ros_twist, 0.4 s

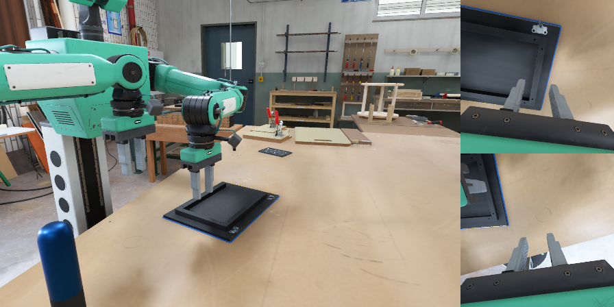R 451 -251 187, 0 0 -100, 0 -100 0, 32. L 556 -126 100, 1 0 -100, -10 -99 0, 42. Base. Camera 913 -687 391, -43 86 -28, 90 44 0

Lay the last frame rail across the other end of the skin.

right_twist: {linear: {x: 0.000, y: 0.000, z: 0.000}, angular: {x: 0.00, y: 0.00, z: 0.00}}
right_gripper: {position: 0.032}
left_twist: {linear: {x: 0.001, y: -0.001, z: 0.051}, angular: {x: 0.00, y: 0.00, z: 0.00}}
left_gripper: {position: 0.042}
cmd_vel: {linear: {x: 0.000, y: 0.000}, angular: {z: 0.000}}
